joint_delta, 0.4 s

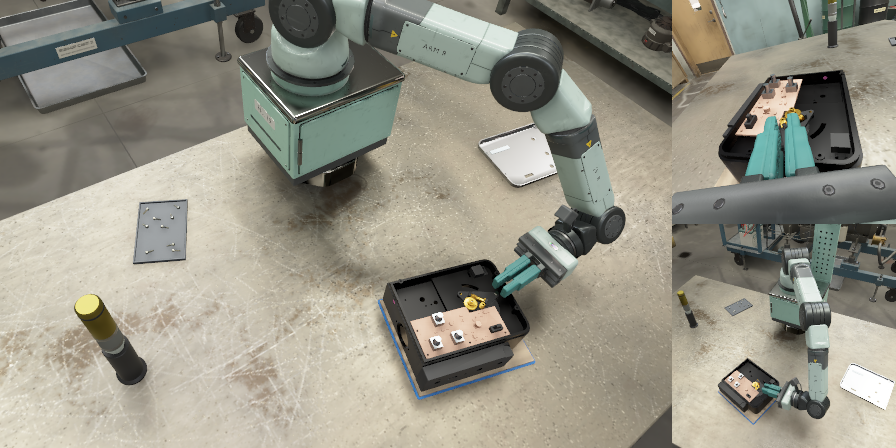R joints -33 86 -4 58 -54 98 -31, 501 52 92, -3 -98 -19, -100 3 -2, 10. Camera 662 -489 829, -46 40 -80, 57 82 8

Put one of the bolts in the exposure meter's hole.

R504466489498516484574505
